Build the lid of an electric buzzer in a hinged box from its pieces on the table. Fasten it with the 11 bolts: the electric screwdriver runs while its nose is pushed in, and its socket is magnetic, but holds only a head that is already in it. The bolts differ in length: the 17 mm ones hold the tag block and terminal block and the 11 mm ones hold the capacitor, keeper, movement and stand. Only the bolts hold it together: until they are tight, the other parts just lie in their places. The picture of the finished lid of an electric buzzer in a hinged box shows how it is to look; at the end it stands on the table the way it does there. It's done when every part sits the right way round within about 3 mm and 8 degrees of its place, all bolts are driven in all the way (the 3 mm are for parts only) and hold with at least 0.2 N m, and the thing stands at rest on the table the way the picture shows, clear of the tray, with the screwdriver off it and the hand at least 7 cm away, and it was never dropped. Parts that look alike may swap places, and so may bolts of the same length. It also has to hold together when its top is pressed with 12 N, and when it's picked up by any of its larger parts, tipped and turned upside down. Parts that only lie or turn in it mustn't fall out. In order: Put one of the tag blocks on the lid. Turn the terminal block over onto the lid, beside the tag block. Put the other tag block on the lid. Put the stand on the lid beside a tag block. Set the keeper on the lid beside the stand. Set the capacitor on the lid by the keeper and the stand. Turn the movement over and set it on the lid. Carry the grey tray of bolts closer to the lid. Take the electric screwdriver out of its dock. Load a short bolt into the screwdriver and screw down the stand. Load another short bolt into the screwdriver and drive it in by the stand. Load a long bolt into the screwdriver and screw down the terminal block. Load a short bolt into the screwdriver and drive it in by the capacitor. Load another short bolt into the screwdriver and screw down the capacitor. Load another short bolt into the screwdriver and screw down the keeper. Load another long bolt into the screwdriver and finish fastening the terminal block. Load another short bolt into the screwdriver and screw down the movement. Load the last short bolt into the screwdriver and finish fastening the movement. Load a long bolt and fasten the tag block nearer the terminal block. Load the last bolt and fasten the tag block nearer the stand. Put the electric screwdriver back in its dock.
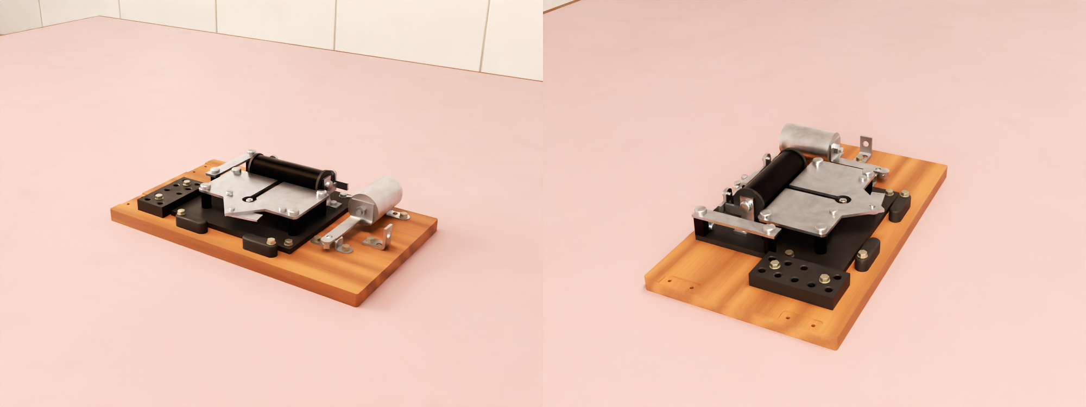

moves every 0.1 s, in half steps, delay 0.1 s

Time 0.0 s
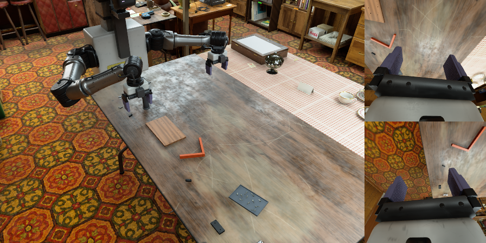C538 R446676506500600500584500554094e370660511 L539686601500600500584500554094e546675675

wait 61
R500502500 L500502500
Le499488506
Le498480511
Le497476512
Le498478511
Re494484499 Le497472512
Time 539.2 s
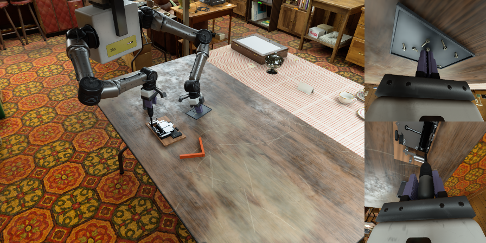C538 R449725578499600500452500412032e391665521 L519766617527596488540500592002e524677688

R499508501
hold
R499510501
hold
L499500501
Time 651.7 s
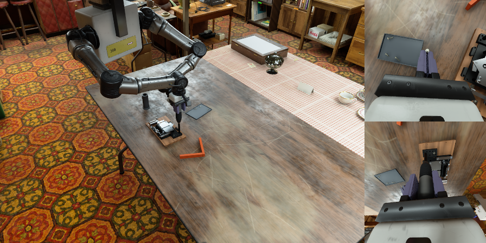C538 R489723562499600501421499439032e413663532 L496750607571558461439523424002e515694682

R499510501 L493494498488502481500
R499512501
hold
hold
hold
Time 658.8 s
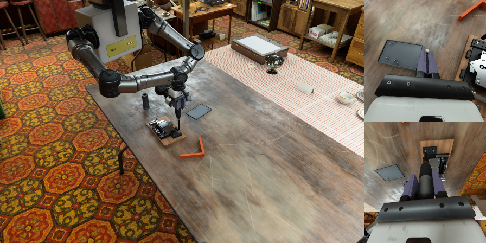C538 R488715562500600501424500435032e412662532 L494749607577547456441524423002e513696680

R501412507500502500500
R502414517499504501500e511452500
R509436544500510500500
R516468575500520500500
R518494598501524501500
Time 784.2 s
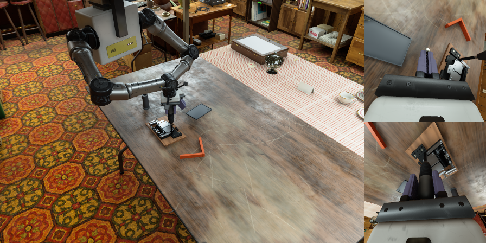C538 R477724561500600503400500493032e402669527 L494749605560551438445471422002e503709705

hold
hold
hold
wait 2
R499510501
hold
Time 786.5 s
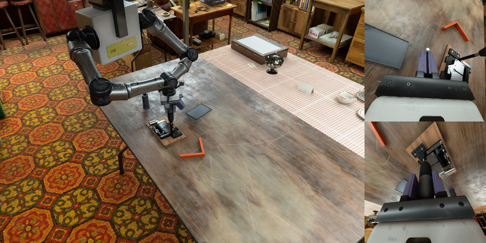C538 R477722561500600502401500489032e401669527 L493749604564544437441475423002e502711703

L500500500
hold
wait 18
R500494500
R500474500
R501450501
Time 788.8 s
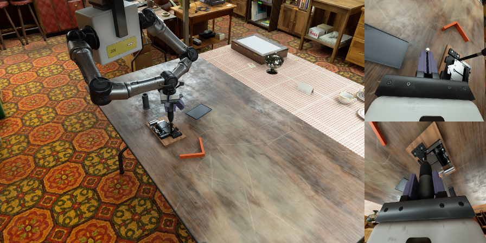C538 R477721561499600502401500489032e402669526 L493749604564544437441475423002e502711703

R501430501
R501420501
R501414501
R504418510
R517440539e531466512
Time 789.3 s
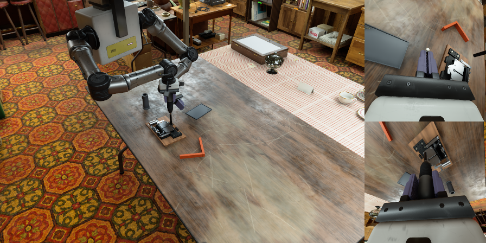C538 R477703561500600502401500489032e403660525 L493749604564544437441475423002e502710703

R530464567
R541484585
R542494589
R544498591
R542498589
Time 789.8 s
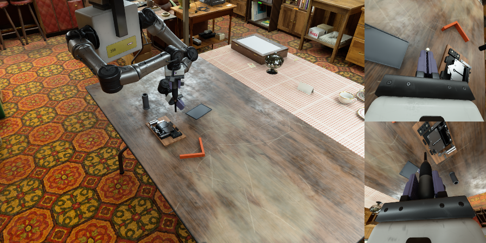C538 R484695578499600502401500489032e416656533 L493749604564544437441475423002e502710703

R543500586
R538502582
R529506566e541498547
R520510544
R511514523
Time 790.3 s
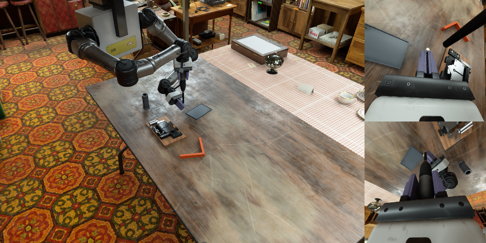C538 R494695599499600502401500489032e430656547 L493749604564544437441476423002e502710703

R503514509
R500508500
hold
L500498500
hold
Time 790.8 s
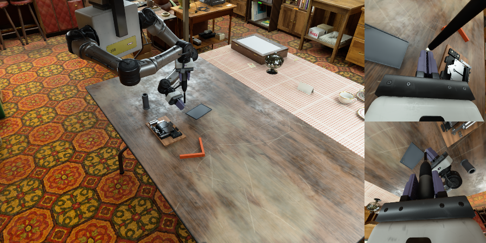C538 R496698602500600502401500489032e432658550 L493749604564544437441475423002e502710703

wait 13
R500500500
R500502500
R499506499
R499508499
R500508500
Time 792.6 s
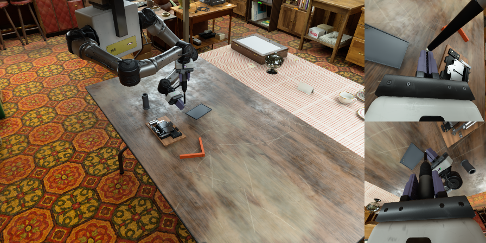C538 R496699602500600502401500489032e432658549 L493749604564544437441475423002e502710703

R501506501
hold
R501500501
R503500503
R504500504
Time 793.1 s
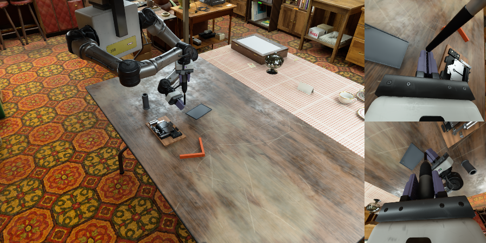C538 R496701602500600502401500489032e432659550 L493749604564544437441475423002e502710703

L501500501506500495500
L504500504516500485500
R500500500 L506500503523500478500
R499500499 L506500503526500478500
L506500503520500484500
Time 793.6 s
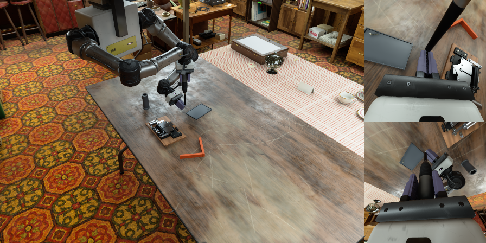C538 R496701603499600502401499489032e432659550 L494749605569544443440491421002e502710701

hold
hold
L500498500
hold
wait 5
R500500500500492500500
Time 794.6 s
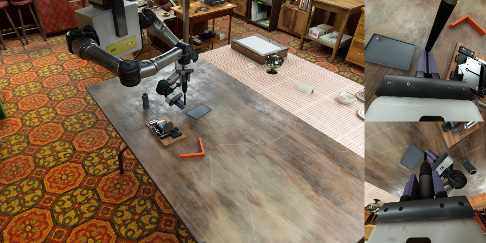C538 R496701602500600502401500489032e432659550 L494749606571545446439500420002e502710699

R501502501500478500500
R501504501501466501500
R501502501501460501500
R501502501501460501500
R503500503501460501500
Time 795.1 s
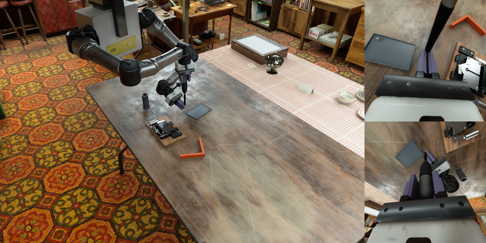C538 R496701603499600502407500464032e432659550 L494749606571545446439500420002e502710699

R504500502501460501500
R504498502500460500500
R503498500501460499500
R501498501500462500500
R503498503500462500500
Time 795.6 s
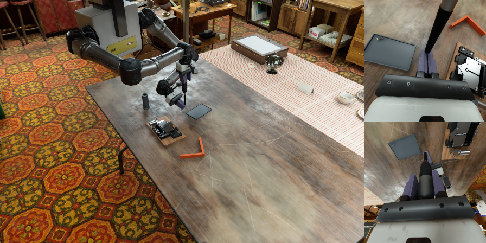C538 R497702603498600502425500433032e433658551 L494749605571544446439500420001e502710699

R503498503500460500500
R503498503500460500500e504490502
R503498503500460500500
R501498501500460500500
R501496501500462500500
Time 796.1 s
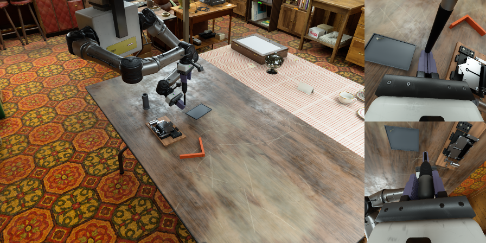C538 R497701604498600500454499411032e434656552 L494749606571545446439500420001e503711699

R501498501500462500500
R501500504500460500500
R501498504500460500500
R501498504500462500500
R501498501501472501500
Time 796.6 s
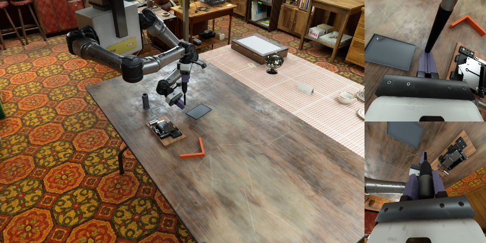C538 R497701605498600499488499401032e435656553 L494749606571544446439500420000e503711699

R500500500503492500500
R500500500501506499500
R500498500500508500500
hold
hold
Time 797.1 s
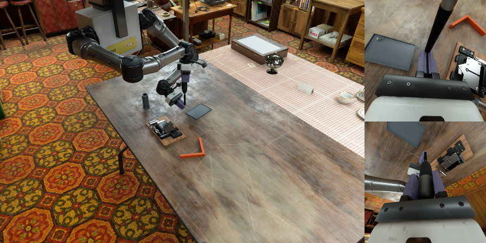C538 R497701605497600499493499400032e435656553 L494749606571544446439500420002e503711699

hold
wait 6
R500498500501512499500
R500498497501528499500e497496497
R500498497501538499500
R500498497500540500500
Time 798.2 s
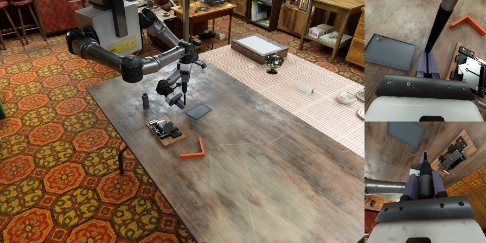C538 R497701605498600500480499402032e435656553 L494749606571544446439500420002e502711699

R499500499500540500500
R499498496500538500500
R499498496503538500500
R499498496500538500500
R499498499500524500500
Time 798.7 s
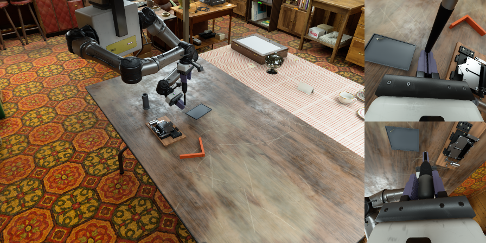C538 R497701604498600501447500415032e434656552 L494749605571545446439500420002e502710699

R500498500500502500500
R501500501500490500500
hold
hold
hold
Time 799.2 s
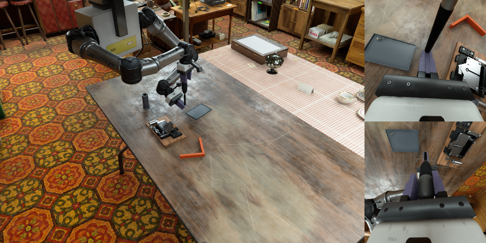C538 R497701604498600501445500417032e434657552 L494749606571545446439500420000e502710699

hold
hold
hold
R500498500
hold
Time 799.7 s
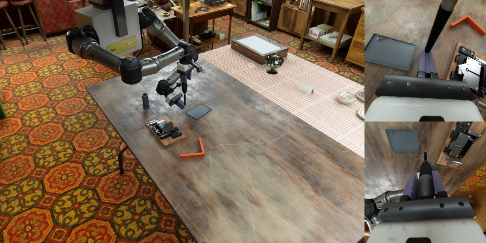C538 R497701604498600501445500417032e434657552 L494749605571545446439500420000e502710699

L500500500500500500514
L500500500500500500510
hold
hold
hold
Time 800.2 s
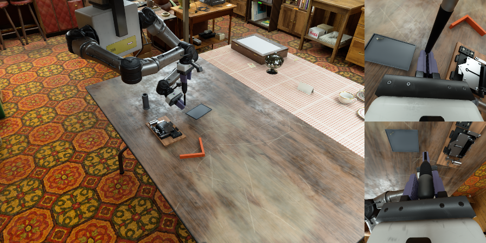C538 R497701604498600501445500417032e434657552 L494749606571545446439500420008e502710699

hold
hold
hold
hold
hold
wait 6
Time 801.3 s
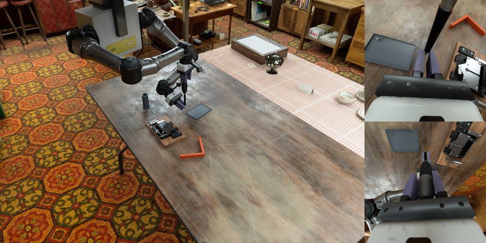C538 R497701604498600501445500417032e434657552 L494749605571545446439500420010e502710699

hold
hold
hold
hold
hold
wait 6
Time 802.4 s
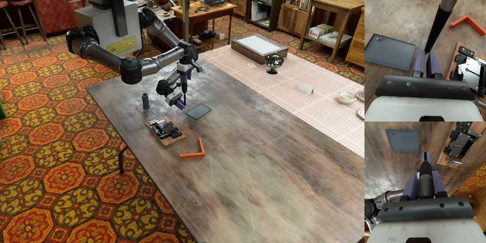C538 R497701604498600501445500417032e434657552 L494749605571545446439500420010e502710699

hold
hold
hold
hold
hold
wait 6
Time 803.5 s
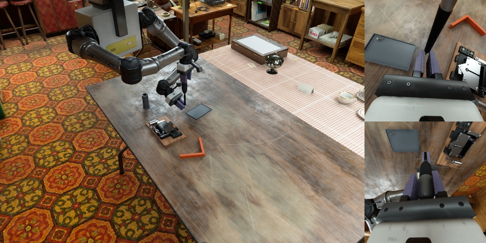C538 R497701604498600501445500417032e434657552 L494749605571545446439500420010e502710699

hold
R499488499 L493496507
R499470499 L478486518
R494468479 L479486522494496511500
R483488450 L499490520485490528500
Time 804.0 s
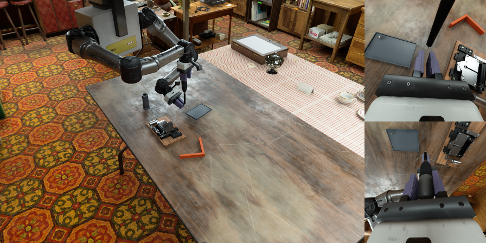C538 R497698603498600501445500417032e434656552 L491747608571545446439499420010e502710700

R477510423e459500448 L521498513479484542500
R474524414 L531504509476480547500
R472528411 L537506507477478549500
R470528410 L537504507479478550500e515476530
R477532420 L537506507480476549490
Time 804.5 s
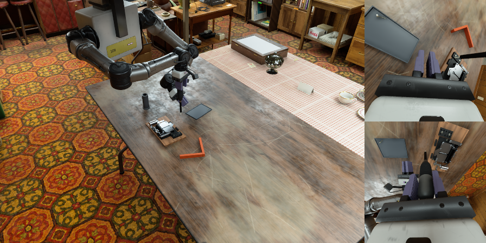C538 R490702583498600501445500417032e423656539 L497748611559560446461463416010e503708708

R481542436 L537506507483474549500
R486550459 L535506508483472549500
R494546481 L535504511486470549500
R499538496 L534504510487468548500
R500526500 L535504508490468548500
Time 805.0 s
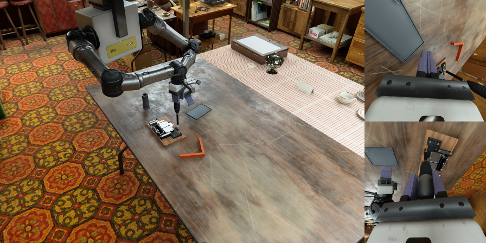C538 R487714571498600501445500417032e415662533 L506749613542575449504442419000e506703715

R500514500 L535506508491468546500
R501504501 L536504510494466547500
L538504511497464547500
L536502510499462545500
L535504508500462544500
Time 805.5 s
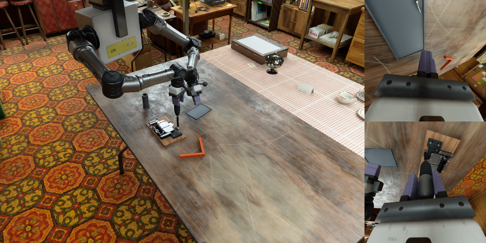C538 R487717571498600501445500417032e414664534 L515750615523586454552449431000e508700718

L534504510501462542500
L535504508504462543500
L535502508507460543500
L534506507509460541500
L534510510512460539500
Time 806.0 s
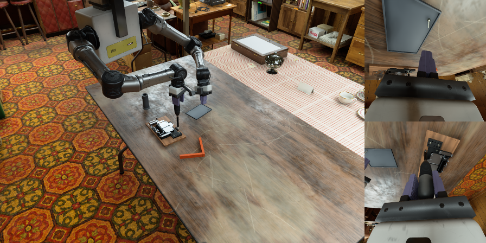C538 R487717571498600501445500417032e415664534 L524751617503592462587479456000e510699716

L528524509510468531500
L518538505506480519500
L507542502503490509500
L501534501
L501520501
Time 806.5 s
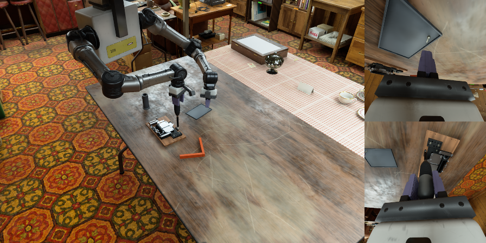C538 R487717571498600501445500417032e415664534 L529759619491594467597500474000e509701711

hold
hold
hold
hold
hold
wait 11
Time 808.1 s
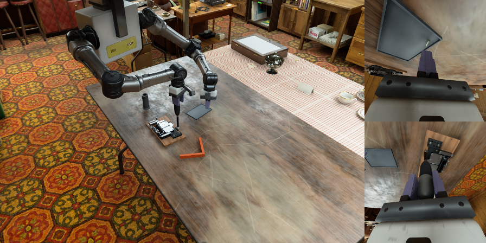C538 R487717571498600501445500417032e415664534 L530760619491594467597500474000e508702711

hold
hold
hold
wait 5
R497500500
R497502500
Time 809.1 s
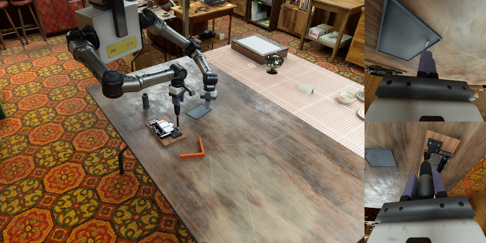C538 R487717571498600501445500417032e415664534 L530760619491594467597500474000e508702711

R497504500
R500504500
R500506500
R500508500
R500508500
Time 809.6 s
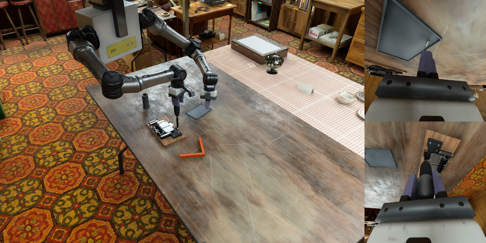C538 R486718571498600501445500417032e414665534 L530760619491594467597500474000e508702711

R501508501
R501508501
hold
R500498500
hold
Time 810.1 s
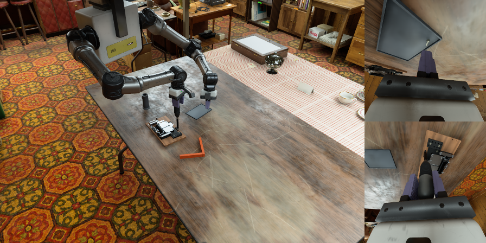C538 R486720571498600501445500417032e414666534 L530760619491594467597500474000e508702711

hold
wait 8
R501498501
R501500504
hold
hold
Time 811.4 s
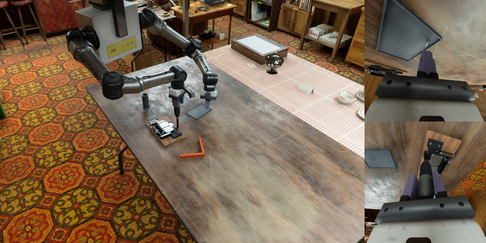C538 R486720572498600501445499417032e415666534 L530760619491594467597500474000e508702711

R499500499
R496500493
R496500493
hold
R497500503
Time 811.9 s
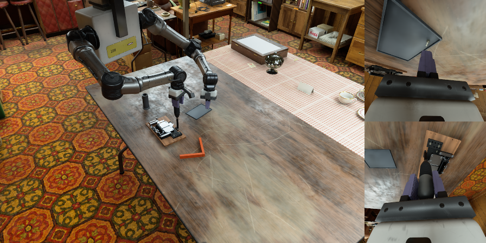C538 R486720571499600502445500417032e414666533 L530760619491594467597500474000e508702711

R497500506
R497500506
hold
R503500500
R507500496
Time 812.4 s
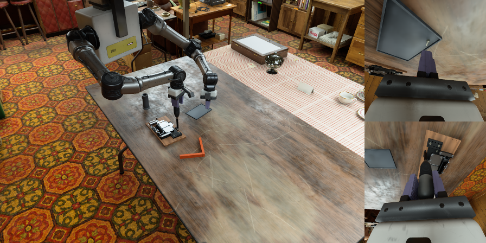C538 R486720572499600500445500417032e414666533 L530760619491594467597500474000e508702711

R507500496
hold
R500500500
R499500501
R499500501
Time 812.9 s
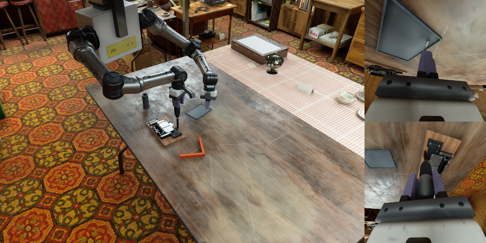C538 R487720571497600501445500417032e415666534 L530760619491594467597500474000e508702711

hold
hold
hold
hold
hold
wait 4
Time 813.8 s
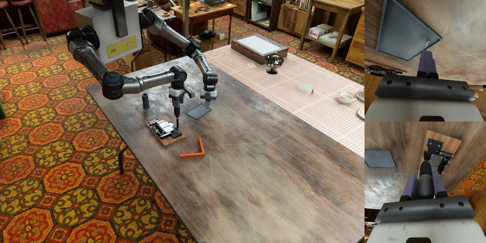C538 R486720571498600501445500417032e414666534 L530760619491594467597500474000e508702711

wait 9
R500506500
R500514500
R499518501
R499514501
hold
